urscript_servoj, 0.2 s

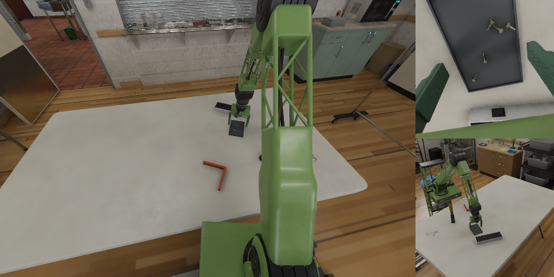R joints -2 43 112 -1 25 -167, 798 23 38, 0 0 -100, 19 98 0, 104. Torso joints 587. Base. Head 2 48. Camera 19 197 746, 67 2 -74, 3 -100 0
servoj([-0.0337, 0.7519, 1.9590, -0.0139, 0.4403, -2.9185])
rq_move(0)
set_torso([0.587])
set_base([0.000, 0.000, 0.0000])
set_head([0.0335, 0.8361])

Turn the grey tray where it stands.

servoj([-0.0354, 0.7613, 1.9784, -0.0124, 0.4123, -2.9192])
